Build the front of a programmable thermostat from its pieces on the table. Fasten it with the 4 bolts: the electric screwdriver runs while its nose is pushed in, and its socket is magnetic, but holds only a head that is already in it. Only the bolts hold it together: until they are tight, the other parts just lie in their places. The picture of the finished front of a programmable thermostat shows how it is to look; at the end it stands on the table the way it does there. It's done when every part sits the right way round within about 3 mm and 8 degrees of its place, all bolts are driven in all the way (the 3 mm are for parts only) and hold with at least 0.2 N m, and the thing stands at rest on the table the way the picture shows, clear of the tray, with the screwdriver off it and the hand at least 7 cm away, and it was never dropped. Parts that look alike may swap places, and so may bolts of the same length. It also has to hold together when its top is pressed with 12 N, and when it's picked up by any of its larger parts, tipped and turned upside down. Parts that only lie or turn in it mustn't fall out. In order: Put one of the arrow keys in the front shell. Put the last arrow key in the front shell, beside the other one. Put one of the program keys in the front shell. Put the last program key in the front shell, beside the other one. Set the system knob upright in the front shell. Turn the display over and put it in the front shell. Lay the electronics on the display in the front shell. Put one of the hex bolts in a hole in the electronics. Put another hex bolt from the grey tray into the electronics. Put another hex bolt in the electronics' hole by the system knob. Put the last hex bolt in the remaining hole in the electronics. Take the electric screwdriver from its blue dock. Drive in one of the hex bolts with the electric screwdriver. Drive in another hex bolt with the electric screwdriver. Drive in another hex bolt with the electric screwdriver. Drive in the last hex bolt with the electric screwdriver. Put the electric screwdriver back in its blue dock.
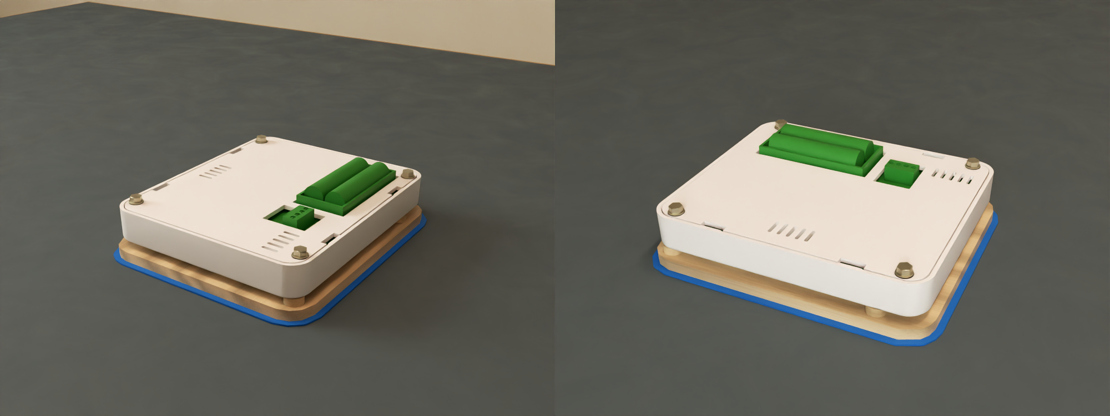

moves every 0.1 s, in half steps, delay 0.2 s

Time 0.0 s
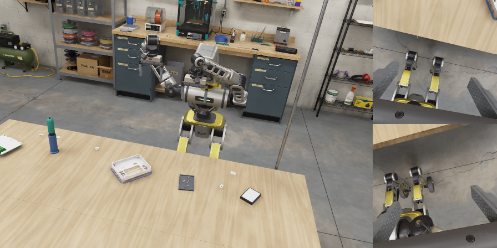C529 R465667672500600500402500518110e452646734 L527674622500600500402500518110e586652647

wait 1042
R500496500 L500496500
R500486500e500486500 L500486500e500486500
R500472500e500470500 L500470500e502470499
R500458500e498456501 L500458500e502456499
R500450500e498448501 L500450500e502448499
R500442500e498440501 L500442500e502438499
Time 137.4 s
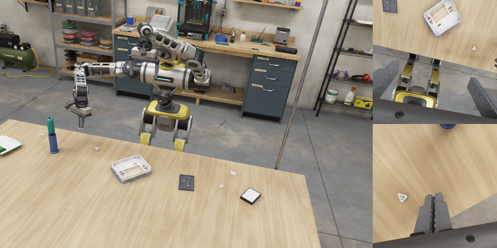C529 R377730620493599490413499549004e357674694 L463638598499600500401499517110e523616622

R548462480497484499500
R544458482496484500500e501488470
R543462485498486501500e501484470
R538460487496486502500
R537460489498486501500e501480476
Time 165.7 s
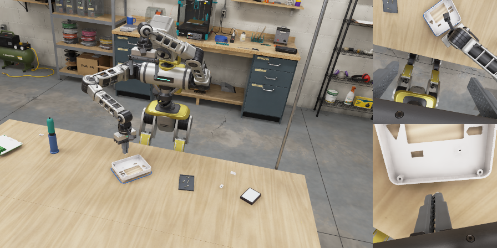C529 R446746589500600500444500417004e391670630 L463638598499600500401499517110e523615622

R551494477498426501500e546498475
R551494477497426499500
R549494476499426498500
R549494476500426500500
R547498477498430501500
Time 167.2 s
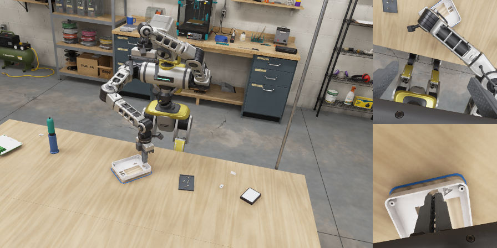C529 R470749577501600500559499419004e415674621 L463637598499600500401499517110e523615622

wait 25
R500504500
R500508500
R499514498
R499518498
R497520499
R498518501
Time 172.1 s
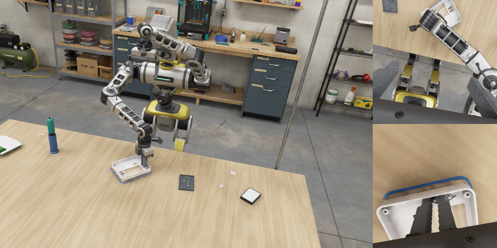C529 R469755577501600500559499419011e416677621 L463637598499600500401499517110e523615622

R500476500
R500478500
R500482500
R500490500
R500496500
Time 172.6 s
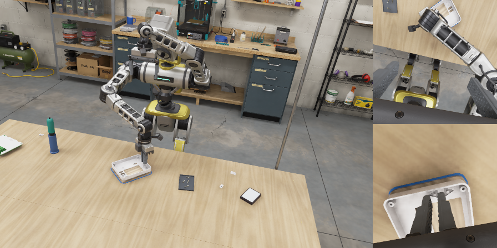C529 R469749577501600500559499419011e414675621 L463637598499600500401499517110e523615622

hold
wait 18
R500498500
R498490501500502500500
R495480504500506500500e493482499
R487474510500516500500
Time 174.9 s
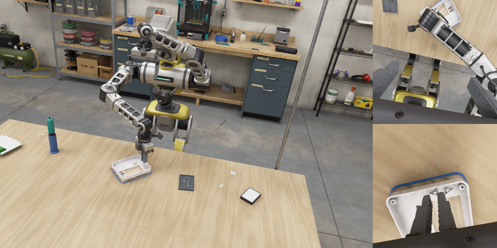C529 R469747577501600500558499418011e414674621 L463637598499600500401499517110e523615622

R473472518500530500500
R457476528500546500500
R446484537502558499500
R440494544502568499500e434486529
R436500545503572501500 Le500498500
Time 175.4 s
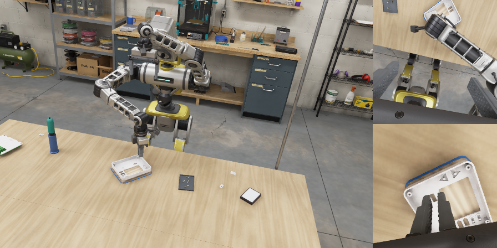C529 R459741584501600499523499403011e403669624 L463637598499600500401499517110e523616622

R434506546503574501500e435490537
R433508547502576499500 Le493508505
R431500547500576500500e434490546
R430506552503576501500
R431500547502574499500
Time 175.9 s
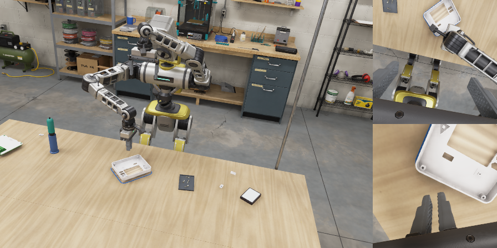C529 R441742597501600499456500410011e385667635 L463637598499600500401499517110e523616622

R432502549502574499500
R432500549503576501500e448494562
R432502549503576501500
R433504547500574500500
R433506547500574500500
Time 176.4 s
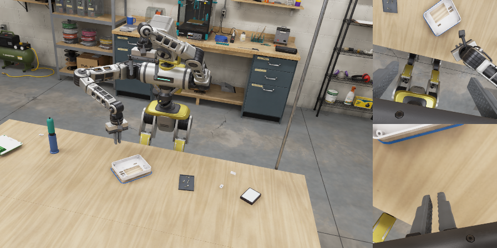C529 R425742608501600500412500453011e370666651 L463637598499600500401499517110e523615622

R433504549502574499500
R432502549503574501500
R428502546503574501500
R428502542500576500500
R428504536500576500500
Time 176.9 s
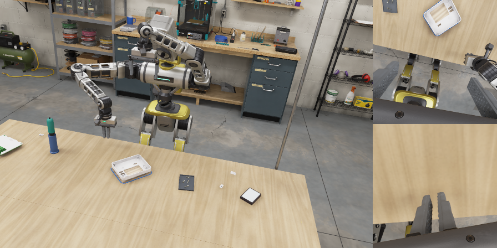C529 R406743621500600500402500519011e360668673 L463637598499600500401499517110e523615622

R425504528502574499500
R417504519502574499500
R415504513501574502500
R414504511501574502500
R416504510500574500504
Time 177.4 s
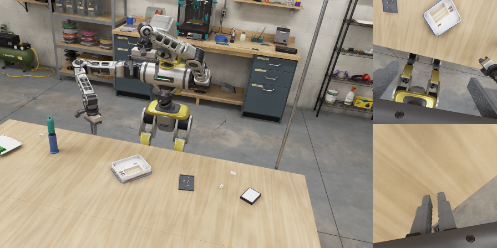C529 R383744628500600500443500582011e357668691 L463637598499600500401499517110e523615622

R417502508500574500500
R418502505501574502497
R418502505501574502500
R416502506500574500500
R414502507500574500500
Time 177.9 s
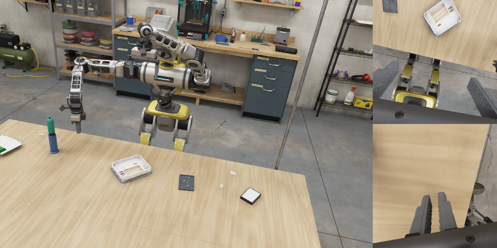C529 R363745630500600500501500600012e357668698 L463637598499600500401499517110e523615622

R412504507500574500500
R413504509501574502500
R413504509501574502500
R416502510500572500500
R418502510500572500500
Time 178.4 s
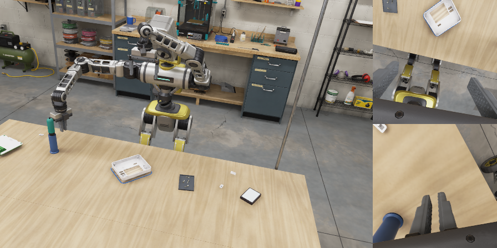C529 R340746632500600501565499576012e357668698 L463637598499600500401499517110e523615622

R418502510501574502500
R419504507501574502504
R425508507499566503500e499502461
R433514505499556503500 Le495504504
R450518505501542502497e501504461
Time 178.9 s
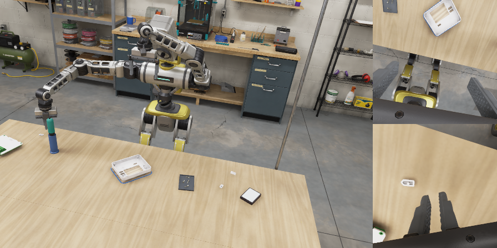C529 R319747635501600500598499520016e357669691 L463637598499600500401499517110e523615622

R467522505500528500500 Le495508504
R482514499498514501500
R495516504
R500508500501500502500
hold
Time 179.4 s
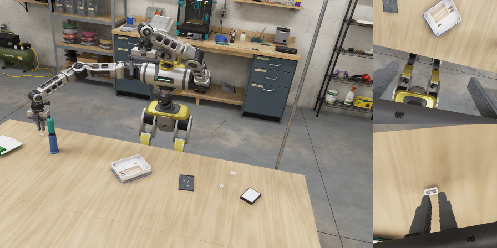C529 R311752635501600500600499497013e358671684 L463637598499600500401499517110e523616623

hold
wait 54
R498502501
R497506499
R496512500
R494518502
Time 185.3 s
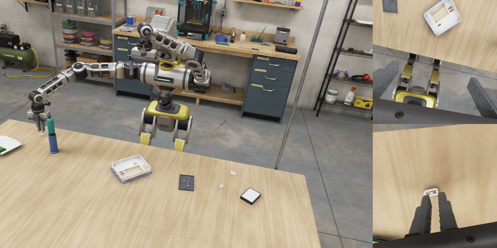C529 R311752636500600500600500497013e358672684 L463637598499600500401499517110e523616623

R494522502501500497500
R496522500
R498518501
R500512500
R498506501
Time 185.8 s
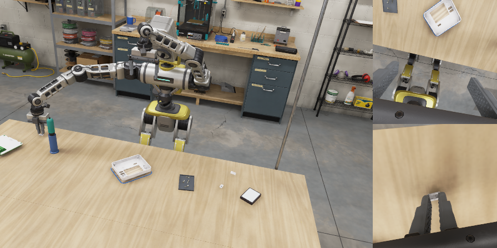C529 R310757636501600501600499497013e359675680 L463637598499600500401499517110e523616623

hold
hold
R501502502500500500487
hold
hold
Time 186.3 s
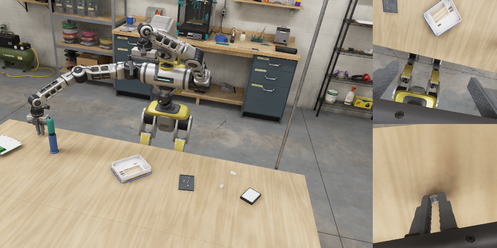C529 R309758636501600501600499497006e359675679 L463637598499600500401499517110e523616623

R500502500
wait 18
R500496500
R500488500e499486503
R504472498500498500500
R509456496500492500500
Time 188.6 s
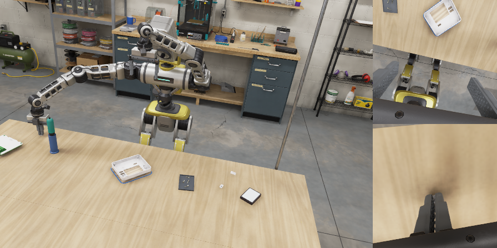C529 R310758636501600501600499497004e359674680 L463637598499600500401499517110e522616623

R521442489500482500500
R534434478500472500500
R548430470500460500500
R559428463501452497500
R566426460499446498500
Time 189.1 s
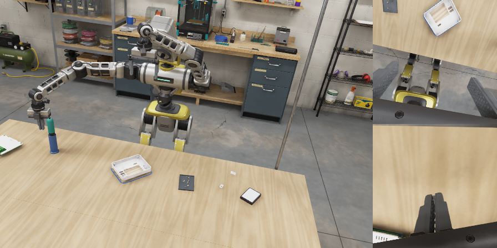C529 R317742632500600501598500517004e357668688 L463637598499600500401499517110e522616623

R570422461500444500500
R572424460500444500500
R571428456501444497500
R573438455501440497500
R575446457499438498500
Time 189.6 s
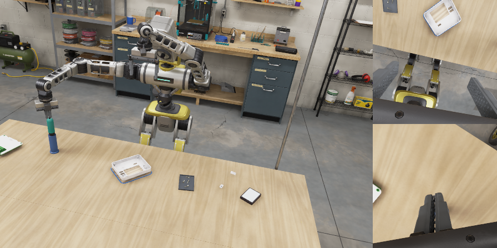C529 R335722621500600501577499563004e357665689 L463637598499600500401499517110e522616623

R579460455500436500500e503480471
R583474449500432500500 Le502498499
R587488448499428498500e507484454
R587494448499428498500 Le496504502
R589494447499428498500e514482445
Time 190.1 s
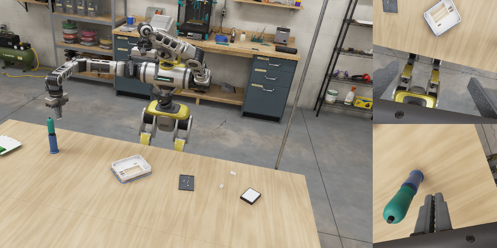C529 R356712608500600501526499597004e358661680 L463638598499600500401499517110e523616622

R592494445500426500500
R592492445499426498500
R591494448499426498500
R591496448499428498500
R591498448498428501500
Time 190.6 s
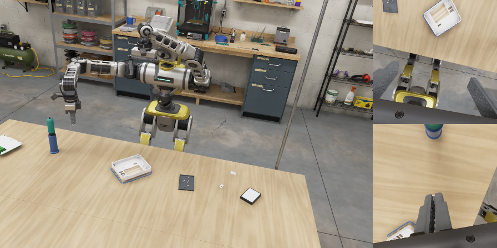C529 R378711595501600501466499594004e364657664 L463637598499600500401499517110e523616622

R591498448498426501500e540488434
R592498445499426498500
R589506447499428498500
R586518450500432500500
R581536454498434501500
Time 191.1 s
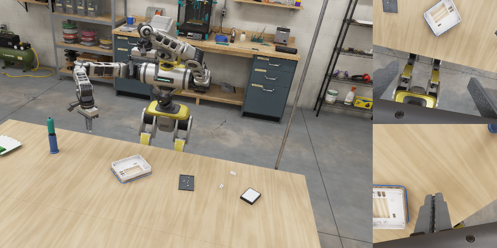C529 R402710581501600501414500552004e375656645 L463637598499600500401499517110e522616623

R580552459497436499500e552518447
R574564459497440499500
R571570456498442501500
R570574454500442500500
R570572454498440501500
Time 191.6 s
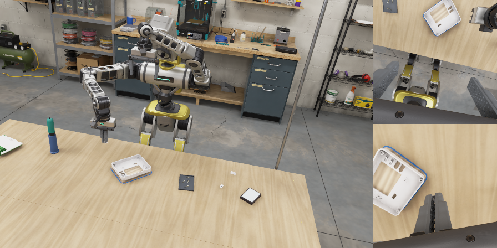C529 R423723570500600501400500495004e390662631 L463637598499600500401499517110e523615622

R565570458497446499500
R555568465498452501500
R543560474498464501500
R532548483498474501500
R515534490500486500500
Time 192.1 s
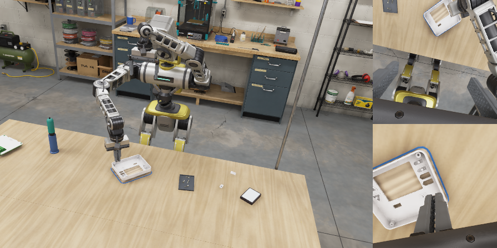C529 R440741559500600501414501449004e410674622 L463637598499600500401499517110e523615622

R505522496500494500500
R500512500
hold
hold
hold
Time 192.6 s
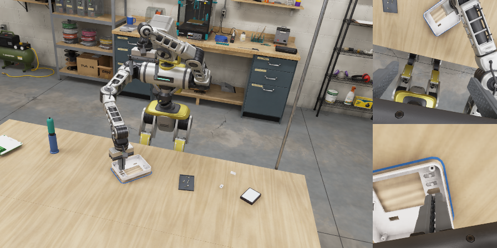C529 R444748557500600500420500441004e414677621 L463637598499600500401499517110e523615622

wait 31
R500502500
R500508500
R502516499
R502522499
R500522500
R500518500
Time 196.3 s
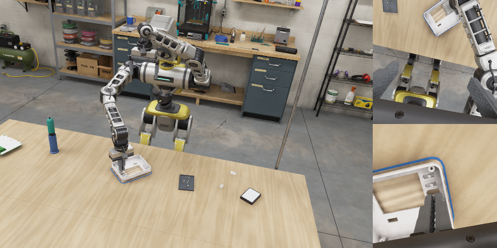C529 R444751557500600501419500441004e415679621 L463637598499600500401499517110e523615622

R500514500
R500510500
R500508500
hold
R500506500
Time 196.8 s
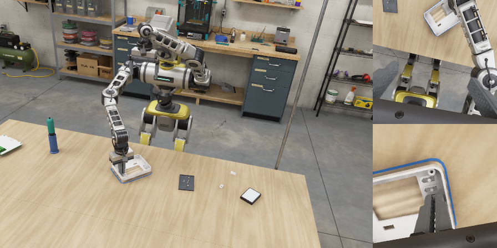C529 R444754557500600500419500441004e416681621 L463637598499600500401499517110e523615622

hold
hold
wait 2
R500506500
R500500500
R500494500498500501500
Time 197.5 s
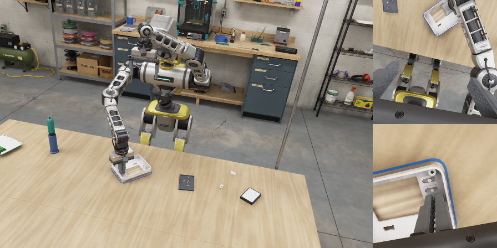C529 R444755557500600500419500441004e417681621 L463638598499600500401499517110e523615622

hold
R502498499
hold
hold
R500504500
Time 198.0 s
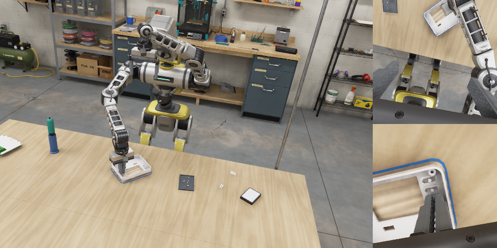C529 R444754557500600500419500441004e416681621 L463637598499600500401499517110e523615622

R500506500
hold
hold
hold
hold
